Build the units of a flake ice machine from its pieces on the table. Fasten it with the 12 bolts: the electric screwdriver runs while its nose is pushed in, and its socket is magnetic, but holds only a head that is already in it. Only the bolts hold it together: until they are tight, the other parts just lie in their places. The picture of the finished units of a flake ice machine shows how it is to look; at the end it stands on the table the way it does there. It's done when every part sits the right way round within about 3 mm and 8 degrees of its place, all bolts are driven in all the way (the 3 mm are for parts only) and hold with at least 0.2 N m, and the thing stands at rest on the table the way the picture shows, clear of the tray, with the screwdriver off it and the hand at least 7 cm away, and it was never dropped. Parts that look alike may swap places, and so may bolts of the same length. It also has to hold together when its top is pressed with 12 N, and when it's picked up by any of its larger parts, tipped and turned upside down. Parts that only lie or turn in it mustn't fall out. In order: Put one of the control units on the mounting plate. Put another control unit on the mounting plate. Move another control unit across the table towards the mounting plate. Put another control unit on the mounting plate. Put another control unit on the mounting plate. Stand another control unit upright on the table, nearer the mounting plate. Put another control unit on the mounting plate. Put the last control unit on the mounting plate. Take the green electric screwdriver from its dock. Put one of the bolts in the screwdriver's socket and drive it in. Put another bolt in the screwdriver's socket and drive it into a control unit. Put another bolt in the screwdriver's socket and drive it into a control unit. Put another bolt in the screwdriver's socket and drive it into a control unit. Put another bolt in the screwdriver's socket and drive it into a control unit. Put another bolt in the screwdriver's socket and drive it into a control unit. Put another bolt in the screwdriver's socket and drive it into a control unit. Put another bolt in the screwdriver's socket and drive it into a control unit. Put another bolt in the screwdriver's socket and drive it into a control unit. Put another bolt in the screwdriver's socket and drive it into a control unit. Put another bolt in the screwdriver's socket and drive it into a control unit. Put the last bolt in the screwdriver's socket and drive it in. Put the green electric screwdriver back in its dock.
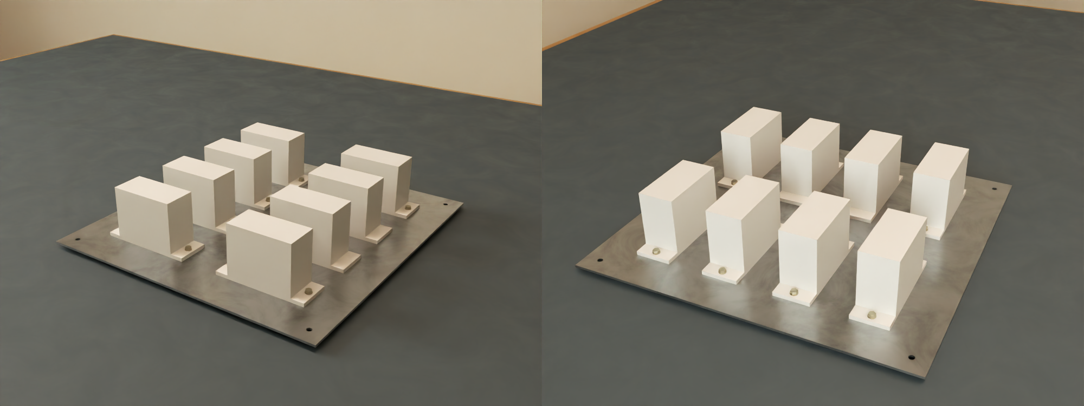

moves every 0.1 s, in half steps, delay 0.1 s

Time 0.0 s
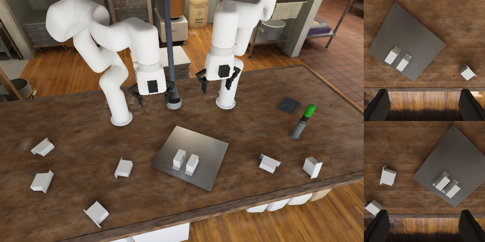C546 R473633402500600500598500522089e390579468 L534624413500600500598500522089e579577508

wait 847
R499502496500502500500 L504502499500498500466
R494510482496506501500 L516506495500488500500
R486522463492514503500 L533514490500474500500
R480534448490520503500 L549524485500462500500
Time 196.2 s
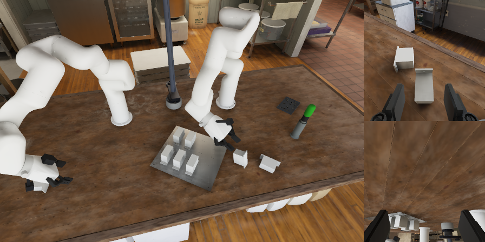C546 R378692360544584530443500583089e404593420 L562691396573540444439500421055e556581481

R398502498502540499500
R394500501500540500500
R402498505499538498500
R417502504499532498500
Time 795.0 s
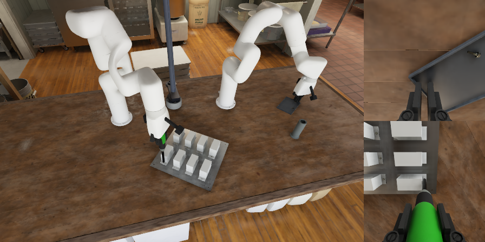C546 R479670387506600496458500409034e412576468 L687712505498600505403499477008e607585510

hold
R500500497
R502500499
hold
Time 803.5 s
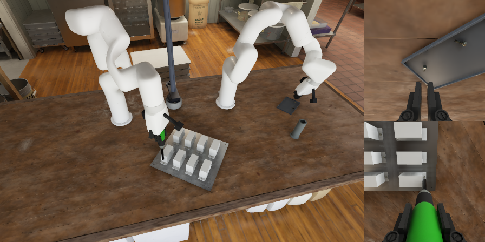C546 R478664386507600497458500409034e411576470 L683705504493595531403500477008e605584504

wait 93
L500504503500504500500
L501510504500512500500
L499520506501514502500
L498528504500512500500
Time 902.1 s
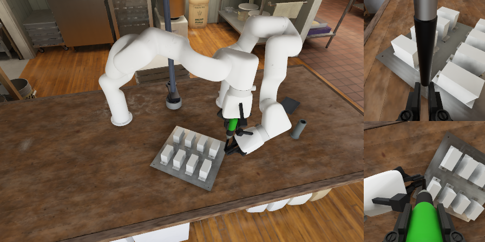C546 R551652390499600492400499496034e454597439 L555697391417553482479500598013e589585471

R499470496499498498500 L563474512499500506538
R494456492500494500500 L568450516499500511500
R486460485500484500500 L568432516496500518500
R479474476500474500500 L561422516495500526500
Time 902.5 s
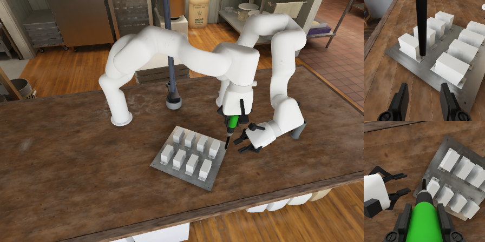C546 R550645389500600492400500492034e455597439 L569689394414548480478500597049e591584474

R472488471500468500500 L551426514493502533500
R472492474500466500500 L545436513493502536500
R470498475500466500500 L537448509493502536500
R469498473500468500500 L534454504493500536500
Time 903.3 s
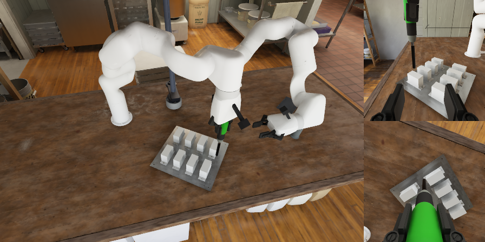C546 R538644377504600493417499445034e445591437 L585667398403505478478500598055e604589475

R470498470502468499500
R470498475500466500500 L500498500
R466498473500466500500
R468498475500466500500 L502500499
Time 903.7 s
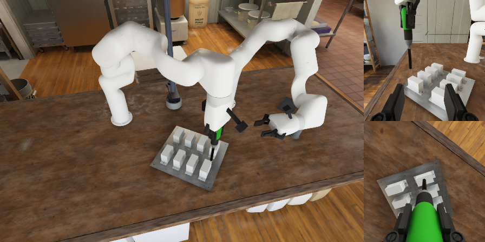C546 R531643371506600494434500425034e440590436 L586665398402500478478500598055e606591475

R468502472500468500500
R473514478500468500500
R479546483501476502500
R487570487501484502500
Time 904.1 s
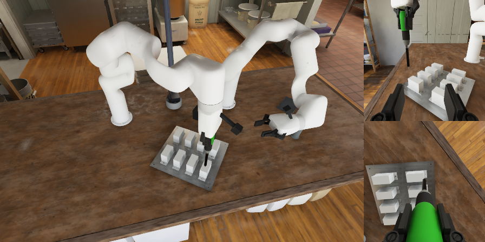C546 R525646366507600496454500411034e437588434 L586665398402500478478500598055e606591474

R495576494
R499562496
R500548497
R499536498
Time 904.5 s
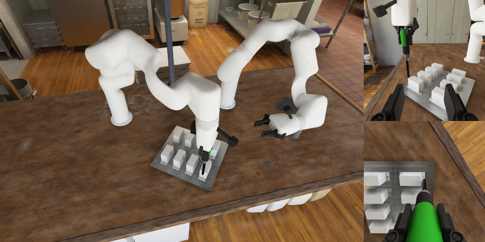C546 R524661364507600497458500409034e436589433 L586665398402500478478500598055e606591474

R499516498
hold
hold
hold
hold
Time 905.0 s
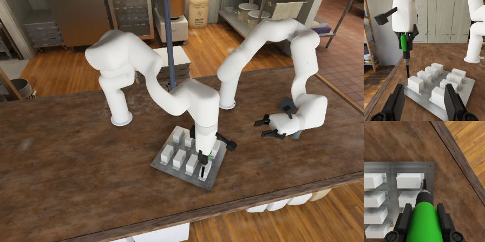C546 R523665364507600497458500409034e436590432 L586665398402500478478500598055e606591474

hold
hold
hold
hold
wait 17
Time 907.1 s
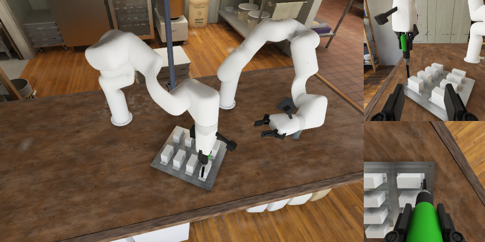C546 R524665364507600497458500409034e436590432 L586665398402500478478500598055e606591474

hold
hold
hold
hold
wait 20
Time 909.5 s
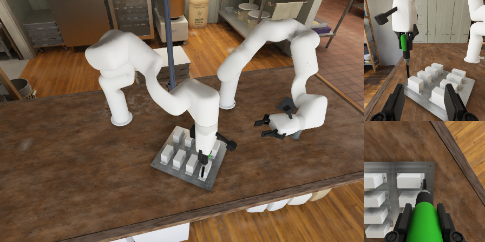C546 R524665364507600497458500409034e436590432 L586665398402500478478500598055e606591474

hold
hold
hold
hold
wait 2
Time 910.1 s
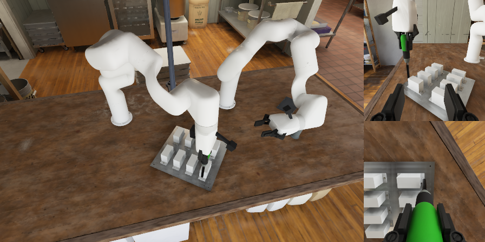C546 R524665364507600497458500409034e436590432 L586665398402500478478500598055e606591474

hold
R501502502
R501506504
R501510507
R502510506
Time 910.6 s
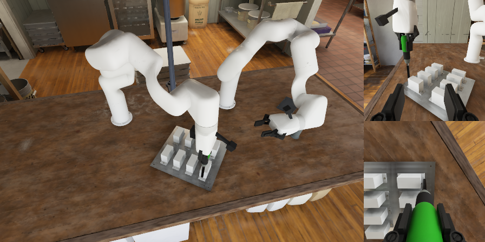C546 R524666365507600497458500409034e436590432 L586665398402500478478500598055e606591474

R502508503
R500508503
R498508501
R500504500
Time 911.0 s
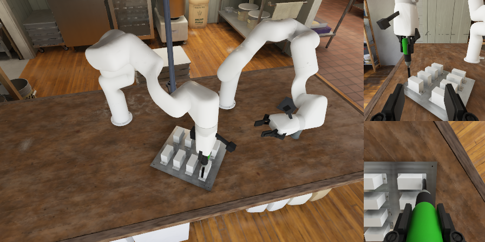C546 R524669365507600497458500409034e436590432 L586665398402500478478500598055e606591474

R502504499
R500504500
R499502498
hold
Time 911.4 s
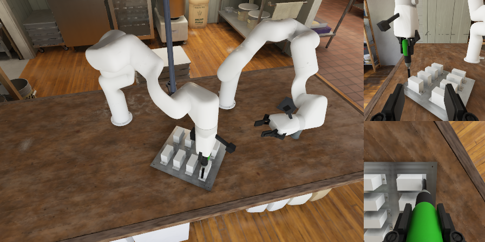C546 R524670365507600497458500409034e437590432 L586665398402500478478500598055e606591474

R500498497
R503500498
R504500502
R502498506497500500500
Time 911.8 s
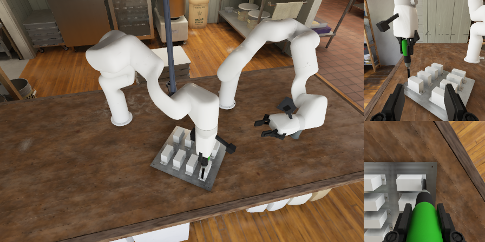C546 R524670365507600497458500409034e437590432 L586665398402500478478500598055e606591474

R498498504
R496498501
R496500498
R500498497
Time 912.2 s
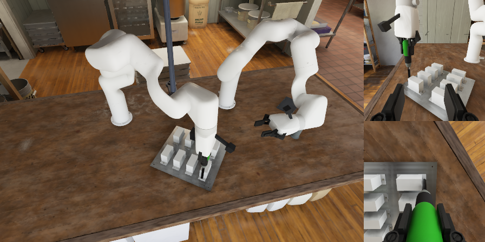C546 R524670365507600496458499409034e436589432 L586665398402500478478500598055e606591474

hold
R502498499
hold
hold
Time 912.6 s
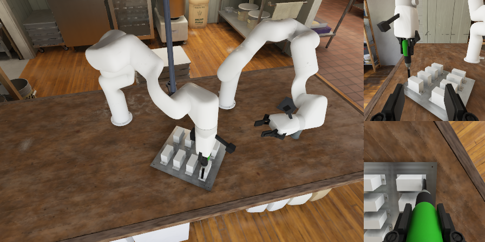C546 R524670365507600496458500409034e437590432 L586665398402500478478500598055e606591474

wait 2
R500502500
R500504500
R503504500
R502502503
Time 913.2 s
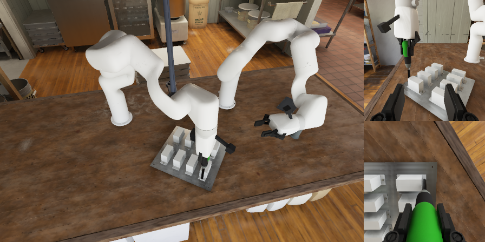C546 R524671365507600496458500409034e437590432 L586665398402500478478500598055e606591474

R500502503
R496502501
R496502498
R498502494
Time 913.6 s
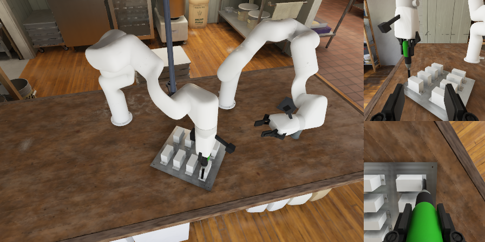C546 R524671365507600496458499409034e436590432 L586665398402500478478500598055e606591474

R503504498
R503504500
R501508502
R498512501
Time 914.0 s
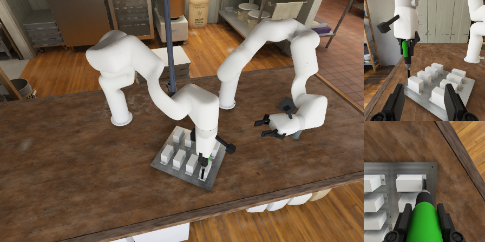C546 R524671365507600496458499409034e437590432 L586665398402500478478500598055e606591474

R499514498
hold
R500512500
hold
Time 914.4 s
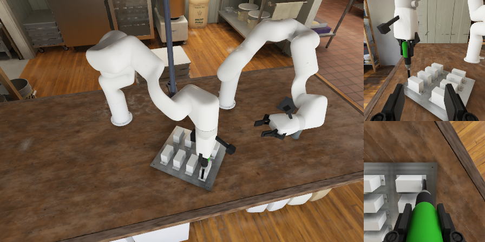C546 R524672365507600496458500409034e437590432 L586665398402500478478500598055e606591474

R498512501
hold
R498514501
hold
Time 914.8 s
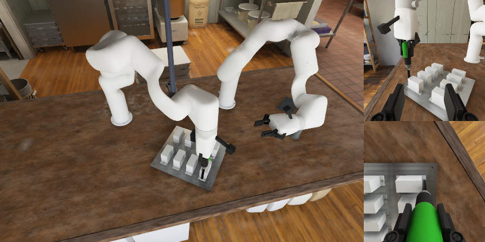C546 R524672365507600496458499409034e437590432 L586665398402500478478500598055e606591474

hold
hold
hold
hold
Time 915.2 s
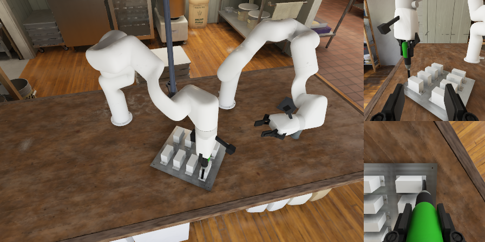C546 R524672365507600496458499409034e437590432 L586665398402500478478500598055e606591474

hold
R497512502
R497514502
hold
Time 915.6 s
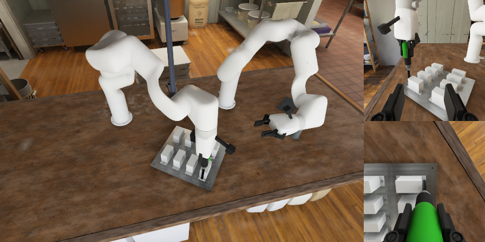C546 R524672365508600496458499409034e437590432 L586665398402500478478500598055e606591474

hold
R497514502
hold
hold
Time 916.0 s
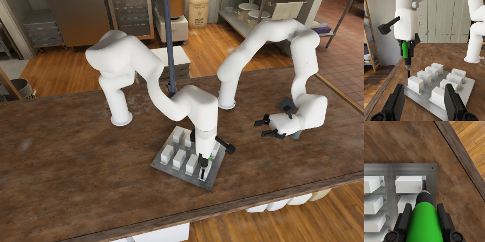C546 R524672365508600496458499409034e437590432 L586665398402500478478500598055e606591474

hold
R498514501
R497514500
hold
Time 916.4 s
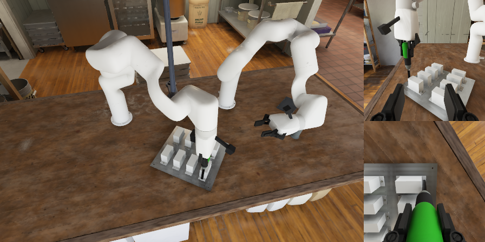C546 R524672365508600496458499409034e437590432 L586665398402500478478500598055e606591474

hold
R497514502
hold
R496514501
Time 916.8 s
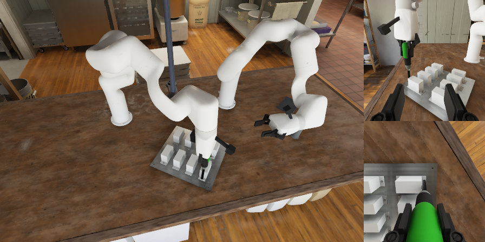C546 R524672365508600496458499409034e437590432 L586665398402500478478500598055e606591474

hold
R496516501
hold
R497514502
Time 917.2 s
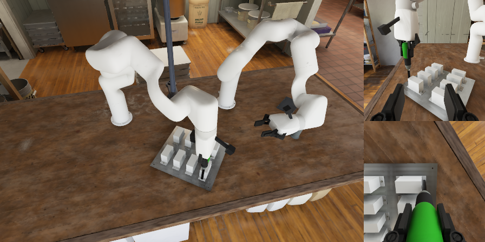C546 R524673365508600496458500409034e437590432 L586665398402500478478500598055e606591474

R497514502
hold
hold
R497514500
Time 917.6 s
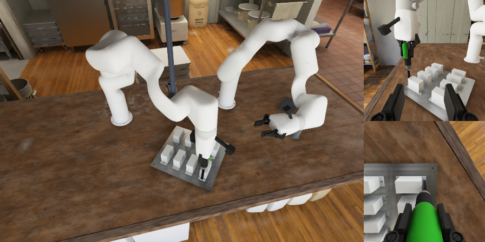C546 R524673365508600496458499409034e437590432 L586665398402500478478500598055e606591474

hold
hold
R497514502
hold
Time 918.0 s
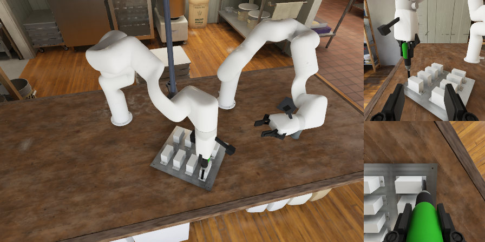C546 R524673365508600496458500409034e437590432 L586665398402500478478500598055e606591474

hold
hold
R497514500
hold
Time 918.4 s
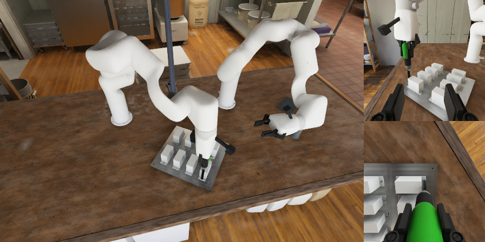C546 R524673365508600496458499409034e437590432 L586665398402500478478500598055e606591474

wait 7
R497510502
R497502502
R497494502
R498488501
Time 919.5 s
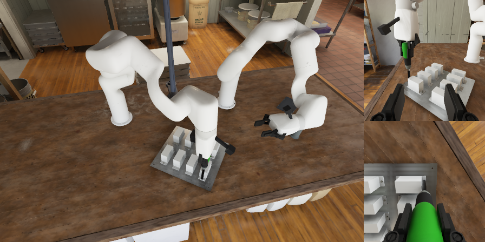C546 R524672365508600496458499409034e437590432 L586665398402500478478500598055e606591474

R498480501
R500466500
R502462499
R501472502
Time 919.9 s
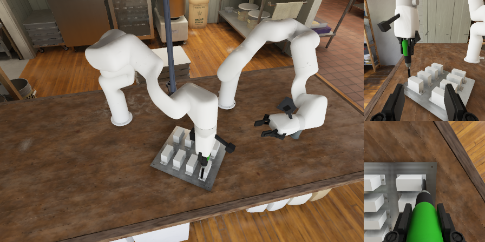C546 R524669365507600496457499410034e436589433 L586665398402500478478500598055e606591474

R501482502
R502486499
R500494500
hold
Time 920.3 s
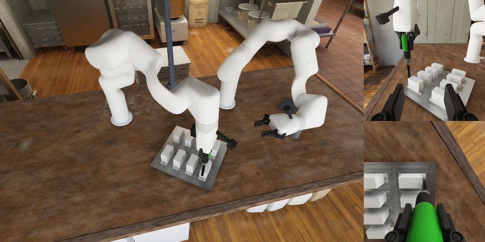C546 R524665365507600496458499409034e436589433 L586665398402500478478500598055e606591474

R500496500
hold
hold
hold
hold
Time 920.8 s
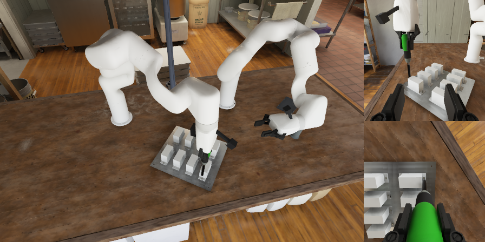C546 R524664365507600496458499409034e436589433 L586665398402500478478500598055e606591474

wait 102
R499484498 L488498497
R498464497 L469496493503502500500
R499434496 L447494488
R496414495 L432496484
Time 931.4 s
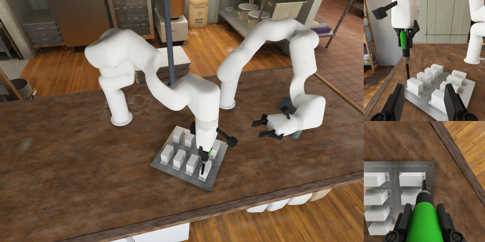C546 R524659365507600496457499410034e436589433 L581665397402500479479499598055e605590474

R500420500503514500500 L422492484502500499500
R505444509504536502500 L414488483
R508476517504550502500 L415488482
R510494520502554503500 L422490484497498500500
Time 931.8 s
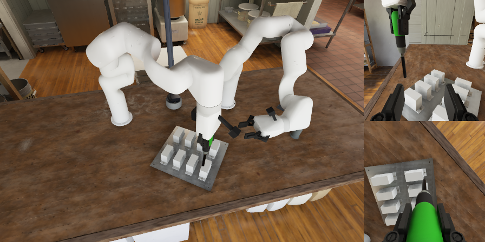C546 R524645366506600497442501419034e437589434 L564663393402500480480498598055e598587474

R508504519502556503500 L435490485
R509510521502556503500 L442492487
R509508521501556502500 L451496490
R509508521501556502500 L465500494
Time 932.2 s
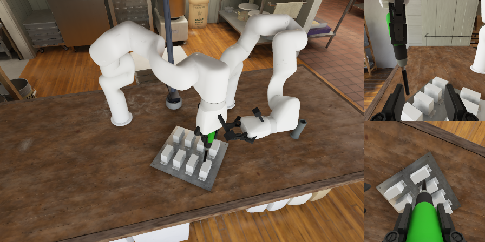C546 R526646370502600497413500450034e439589436 L550661390402500479479500598055e592585475

R507506522501558502500 L478500497
R507508522500556503500
R509506521500556503500
R509506521500556503500
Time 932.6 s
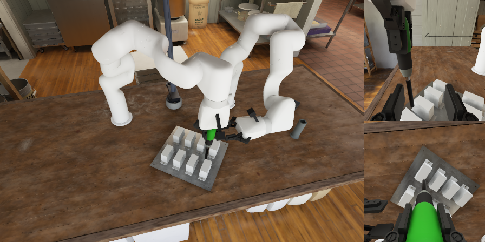C546 R528648375499600497400499491034e440588438 L546661389402500479479500598055e591584475

R506504518498556501500
R508506519497556502500
R508506519497556502500 L500500500498500501500
R507506522497556502500
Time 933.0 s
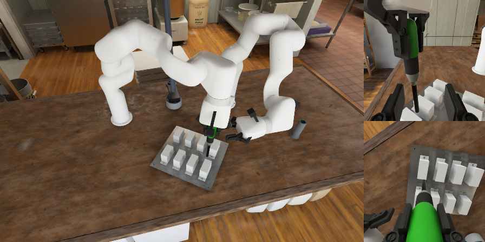C546 R529650379496600496406498533034e442588440 L546661389402500478478500598055e591584475

R503506520497556502500
R506506521497554502500
R505506516497548502500
R504504515496542501500
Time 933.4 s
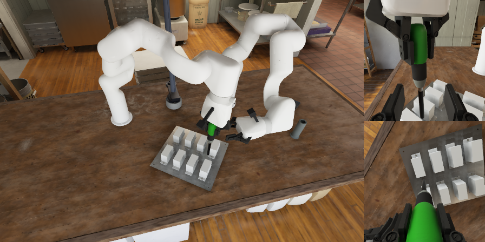C546 R531652384493600496427497569034e444589442 L546661389402500479479500598055e591584475

R504502512497534500500
R503502510498524501500
R501502504498514501500
R502498503
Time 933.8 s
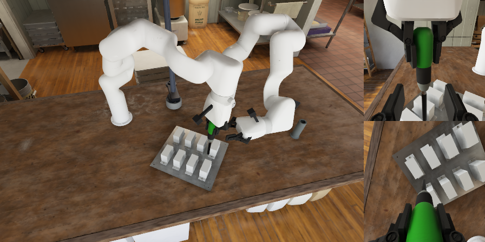C546 R531653386491600496445498583034e445589443 L546661389402500479479500598055e591584475

R500498500500502500500
hold
hold
hold
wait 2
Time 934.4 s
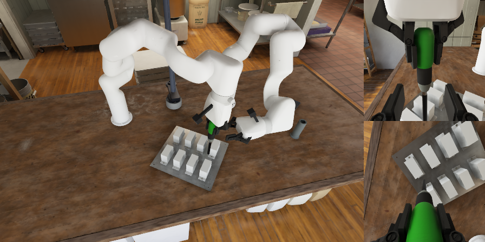C546 R531653386491600496446499584034e445589443 L546661389402500479479500598055e591584475

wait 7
L497500500
L488502497
L474502495
L459504493
L455504492
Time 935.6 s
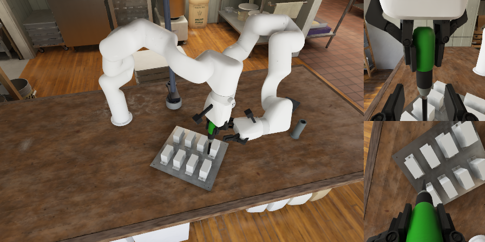C546 R531653386491600496446498584034e445589443 L542661389402500479479500598055e590584474

L451502492
L458500492
L464500493
L471500495
